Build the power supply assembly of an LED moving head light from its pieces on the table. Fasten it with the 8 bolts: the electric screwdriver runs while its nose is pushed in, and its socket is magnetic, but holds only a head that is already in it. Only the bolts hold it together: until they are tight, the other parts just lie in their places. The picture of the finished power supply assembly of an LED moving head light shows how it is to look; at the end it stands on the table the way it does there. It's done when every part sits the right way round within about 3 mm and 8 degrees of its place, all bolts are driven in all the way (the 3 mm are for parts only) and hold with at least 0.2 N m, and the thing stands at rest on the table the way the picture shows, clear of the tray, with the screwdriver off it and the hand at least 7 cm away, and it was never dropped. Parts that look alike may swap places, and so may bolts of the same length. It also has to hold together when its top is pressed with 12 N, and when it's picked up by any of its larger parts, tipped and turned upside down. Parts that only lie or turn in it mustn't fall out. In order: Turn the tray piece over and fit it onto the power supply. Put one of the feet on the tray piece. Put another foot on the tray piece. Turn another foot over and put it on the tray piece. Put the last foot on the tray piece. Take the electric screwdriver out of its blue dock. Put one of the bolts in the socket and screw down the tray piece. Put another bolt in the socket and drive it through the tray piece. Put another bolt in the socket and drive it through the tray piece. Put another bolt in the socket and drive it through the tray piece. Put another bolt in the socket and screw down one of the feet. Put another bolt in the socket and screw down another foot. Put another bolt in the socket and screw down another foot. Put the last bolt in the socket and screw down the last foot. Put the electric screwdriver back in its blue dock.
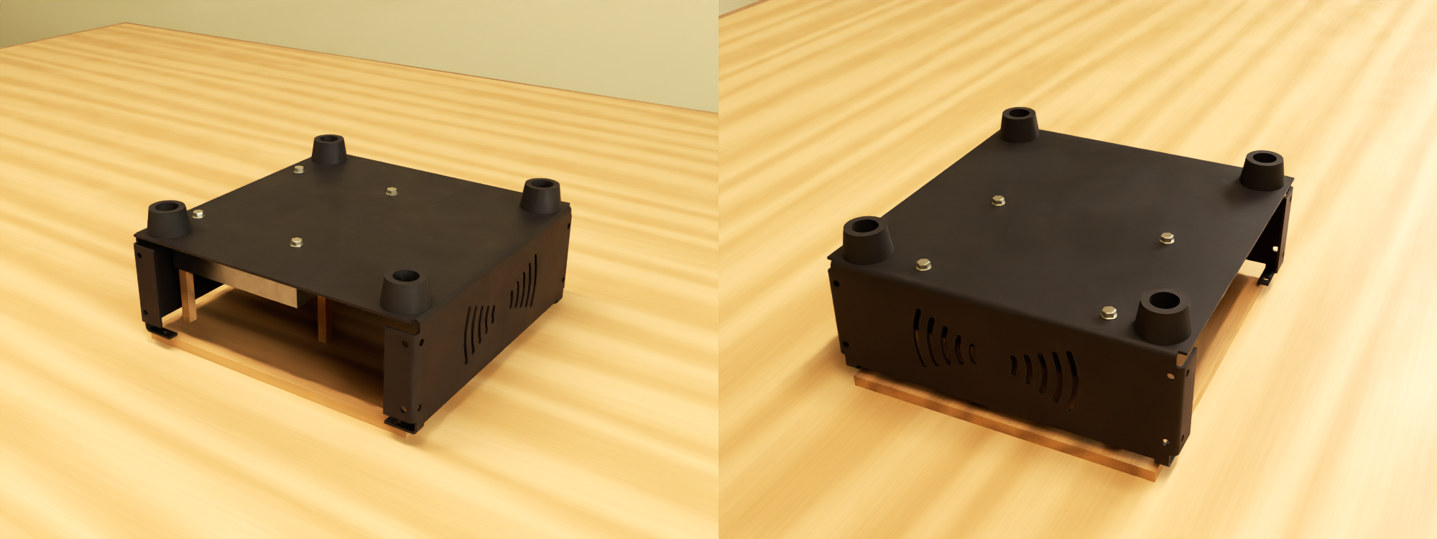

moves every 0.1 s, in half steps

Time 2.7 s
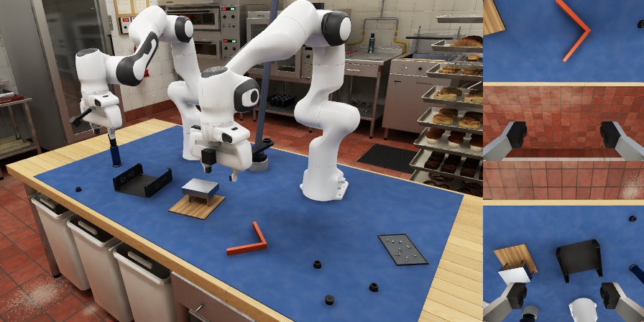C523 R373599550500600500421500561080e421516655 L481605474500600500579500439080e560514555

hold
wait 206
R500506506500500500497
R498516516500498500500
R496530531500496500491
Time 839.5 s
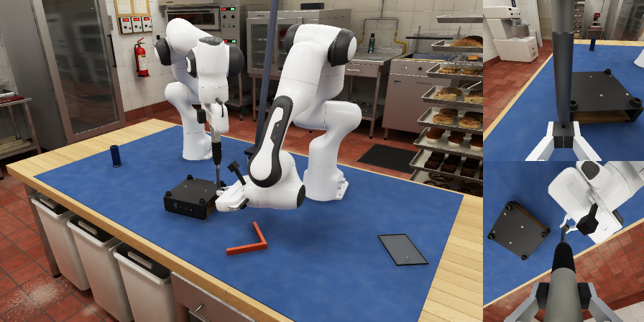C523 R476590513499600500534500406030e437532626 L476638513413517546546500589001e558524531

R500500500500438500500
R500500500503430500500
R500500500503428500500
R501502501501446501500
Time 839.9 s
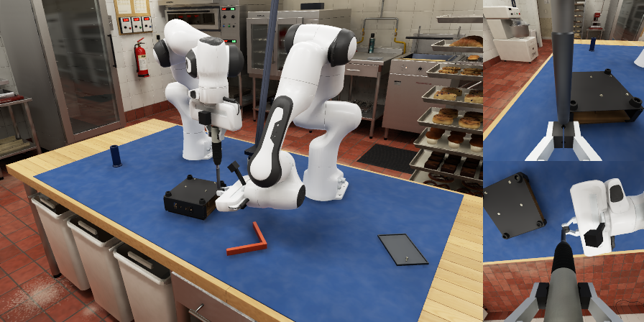C523 R476590512499600500576501435030e436533625 L476638513413517546546500589001e558524531

R499500501500476500500
hold
R499500501503500500500
hold
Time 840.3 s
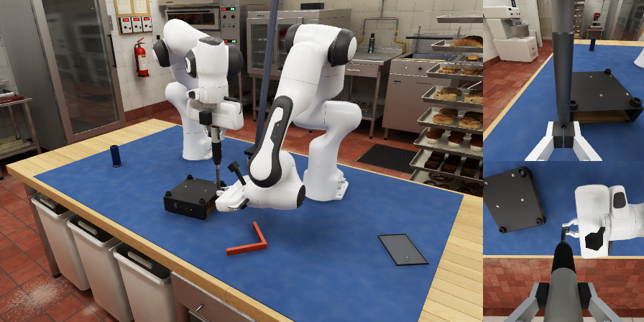C523 R476590512499600500579501439030e435533626 L476638513413517546546500589002e558524531

R500500500501500501500
hold
R499500501
hold
hold
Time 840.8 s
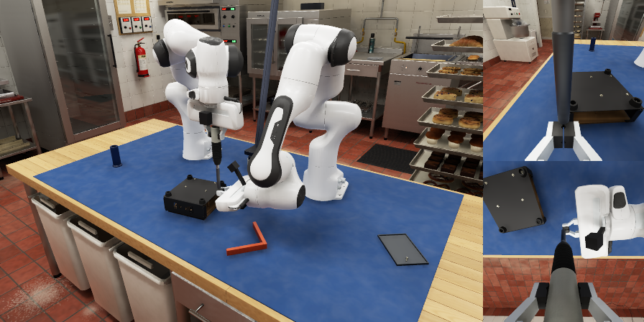C523 R476590512499600499579501439030e435533626 L476638513413517546546500589002e558524531

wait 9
L501500499500500500515
L500500500500500500511
hold
hold
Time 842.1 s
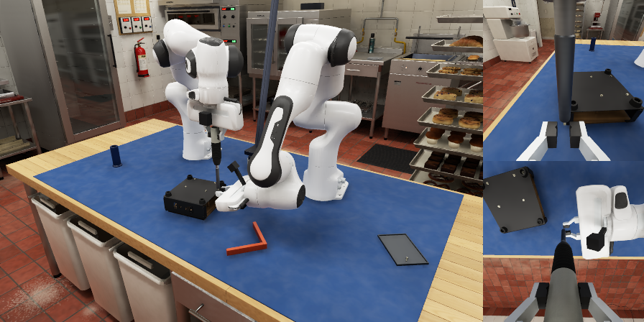C523 R476590513498600500579502439030e435533626 L476638513413517546546500589013e558524531

hold
hold
hold
R500490500
R497478503
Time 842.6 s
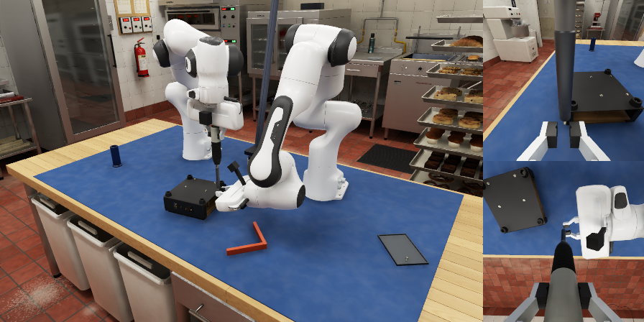C523 R476589513498600500579502439030e435533625 L476638513413517546546500589013e558524531

R484482515 L510500493
R464502532 L524500485
R447526545 L546502476497500500500
R438540554501502499500 L566504470493502498500
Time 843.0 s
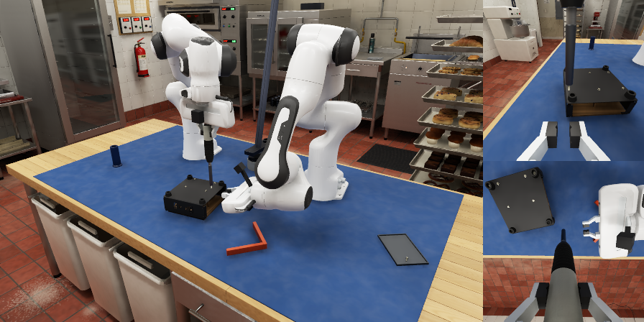C523 R468591520499600500579501439030e433527632 L483639509413518546547502589013e559523531

R441546551 L583508465482502495500
R451550541 L590512464469506494500
R470544526 L593516464462510489500
R484536512 L594518463458510488500
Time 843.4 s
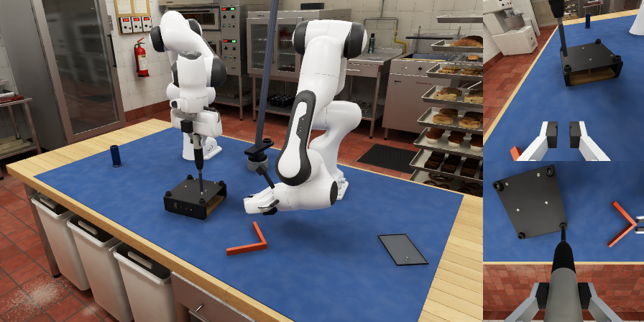C523 R459601527499600500579501438030e430522640 L502641502416533544551518584013e565520534

R496522504 L594518463458512488500
L591518463458514488500
L591516465459516486500
L596516467461518485500
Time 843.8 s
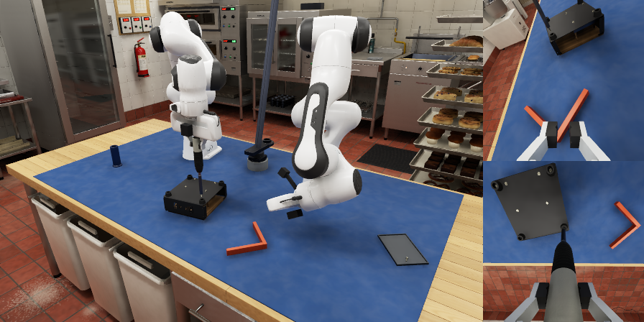C523 R459604527499600500579501439030e430522640 L522645495424552539561537570013e570518538

R500498500 L598518464461520485500
L597518463461522485503
L594518463462522484500
L593520461465524484497
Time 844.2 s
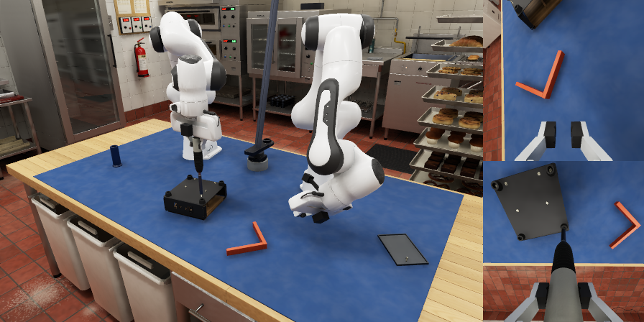C523 R459604527499600500579501439030e430522640 L542649488436570533575546548016e573516541

L596520461465524484500
L599518461466526482496
L600516463468526481500
L599518461468528481500
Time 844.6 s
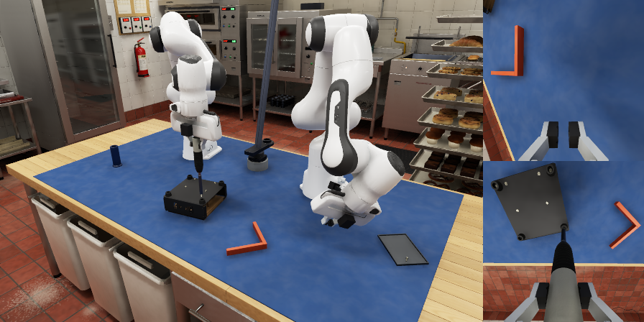C523 R459604527499600500579501439030e430522640 L563652480451583525587545521011e576517540

L596518461469528479500
L597516463472530480500
L597514463474530478500
L600514463474530478500e520508486
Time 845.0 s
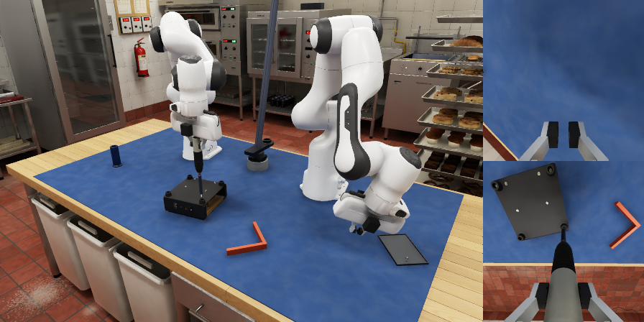C523 R459604527499600500579501439030e430522640 L584656472469593517594533493011e579518537

L597516463475532477500
L597514463477532475500
L596514461479534475500
L600514460479532475500
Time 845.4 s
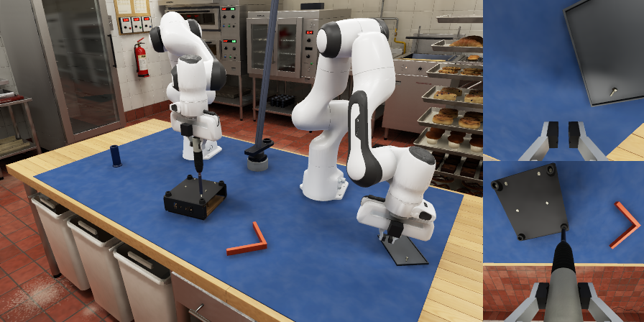C523 R459604527499600500579501439030e430522640 L604659465487599507593514466011e583520533

L589522465484528477500
L569528473488522481500
L540534484492516488500
L520534492
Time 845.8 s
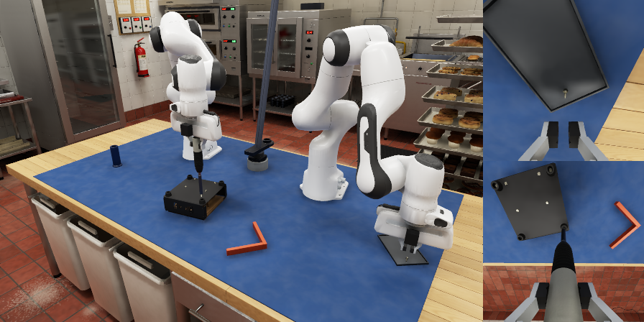C523 R459604527499600500579501439030e430522640 L617664460499600501588502452011e586525526

L506526497497502497500
hold
hold
hold
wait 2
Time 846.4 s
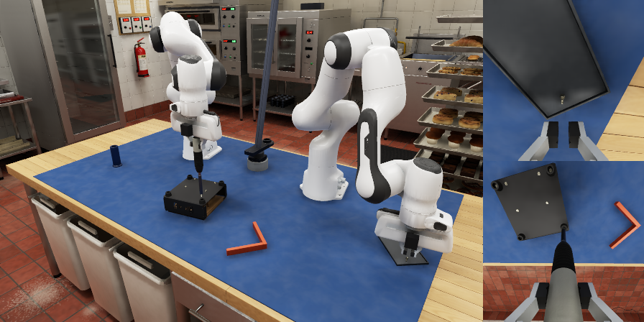C523 R459604527499600500579501439030e430522640 L617667460499600500588500452011e587527523

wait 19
R500502500
R501510499
R503518497
R501522499
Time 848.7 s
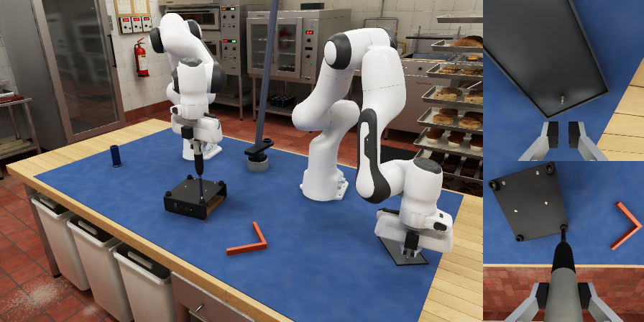C523 R459606527499600501579501439030e430522639 L617667460499600500588500452011e587527523

R500518500
R500514500
R500510500
R500510500
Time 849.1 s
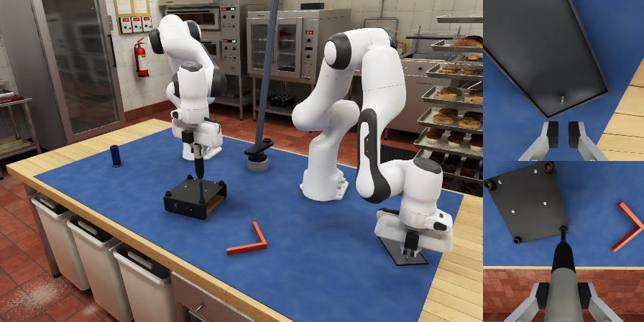C523 R459610527499600500579501438030e429523638 L617667460499600500588500452011e587527523

R500506500
R499502499
R499502499
R501502499
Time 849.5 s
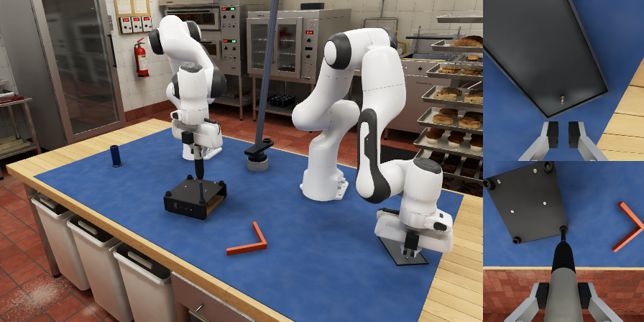C523 R459610527499600501579501439030e429523638 L617667460499600500588500452011e587527523

hold
R501502504
R498500504
R494500503
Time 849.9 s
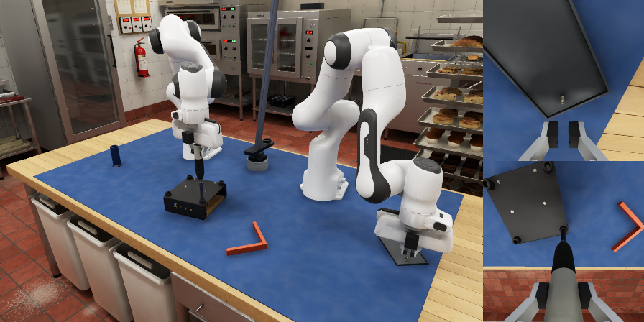C523 R459610527499600500579501439030e429523638 L617667460499600500588500452011e587527523

R494500497500500500500
R497500494
hold
R506500497
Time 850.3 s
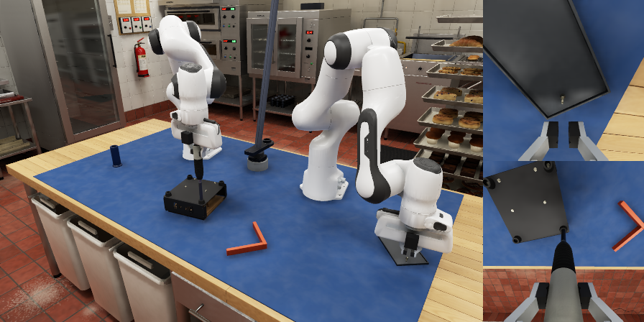C523 R459610527499600500579501439030e429523638 L617667460499600500588500452011e587527523

R506500500
R503500503
R498500504
R496500504
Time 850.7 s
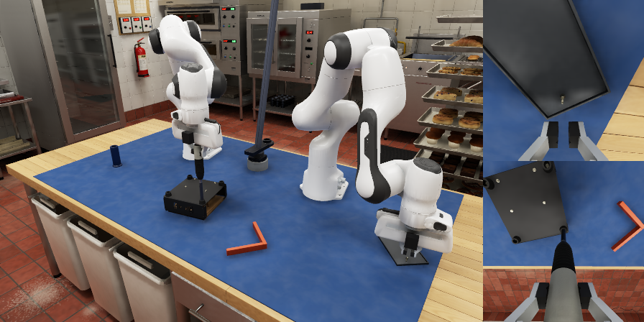C523 R459610527499600500579501439030e429523638 L617667460499600500588500452011e587527523

R496500501
R499500499
R500500497
hold
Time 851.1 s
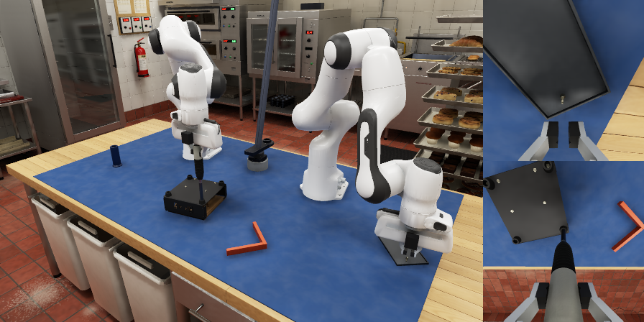C523 R459610527499600500579501439030e429523638 L617667460499600500588500452011e587527523

hold
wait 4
Re490502498
hold
hold
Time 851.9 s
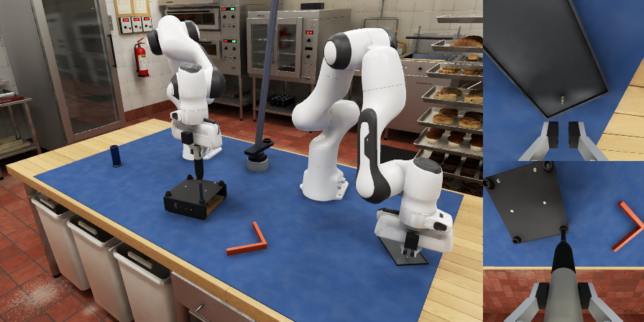C523 R459610527499600500579501438030e428524638 L617667460499600500588500452011e587527523

hold
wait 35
R500502500
R500506500
R501508501
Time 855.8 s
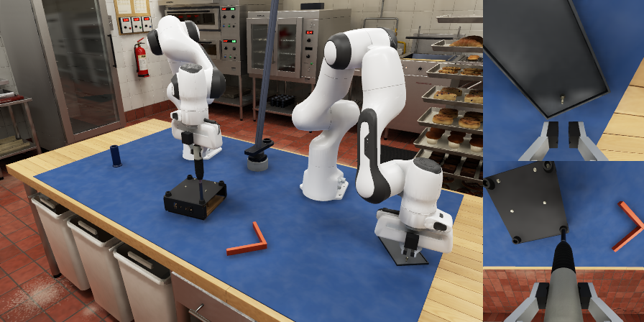C523 R459611527499600500579501439030e428524637 L617667460499600500588500452011e587527523

R500508503
R500508503
R499510501
hold
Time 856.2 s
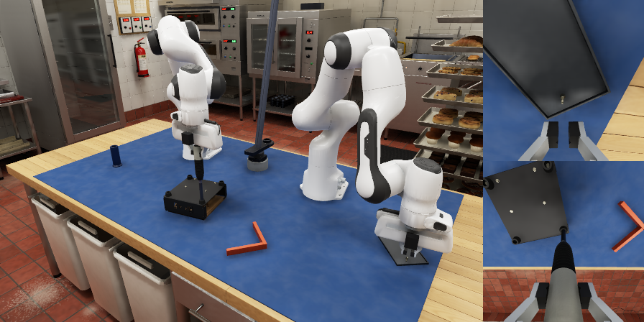C523 R459611527499600500579501439030e428524638 L617667460499600500588500452011e587527523

hold
hold
hold
hold
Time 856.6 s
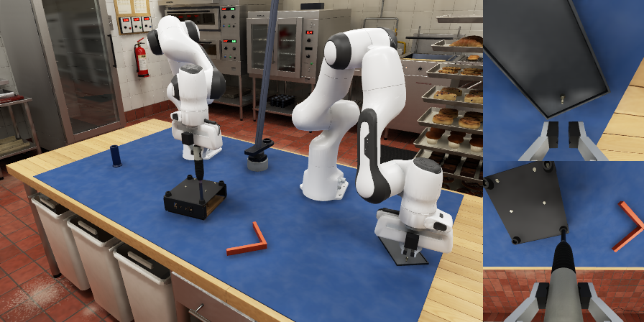C523 R459611527499600500579501439030e428524638 L617667460499600500588500452011e587527523

R500508503
hold
R499510501
hold
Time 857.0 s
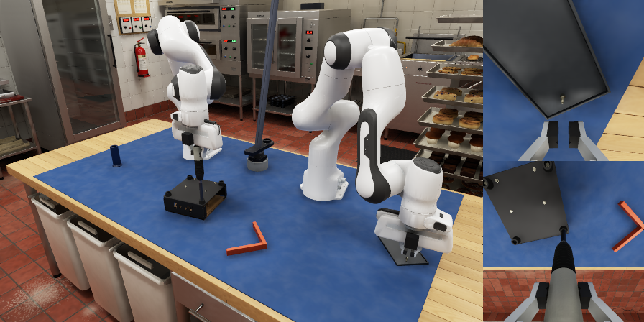C523 R459611527499600500579500439030e428523638 L617667460499600500588500452011e587527523

hold
hold
hold
R501510501
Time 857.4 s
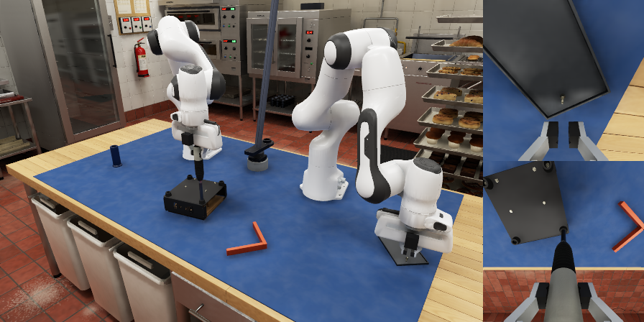C523 R459611527499600500579500439030e428524638 L617667460499600500588500452011e587527523

hold
R499510501
hold
R499510501
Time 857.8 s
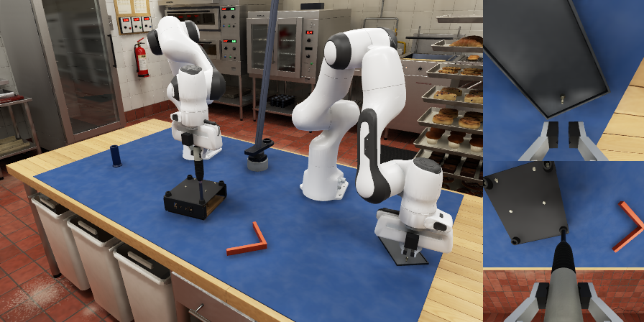C523 R459612527499600500579500439030e428524638 L617667460499600500588500452011e587527523

hold
hold
hold
R499510501
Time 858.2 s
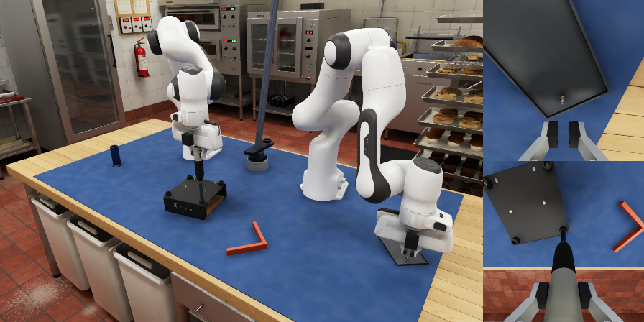C523 R459612527499600500579501439030e428524637 L617667460499600500588500452011e587527523

hold
hold
hold
hold
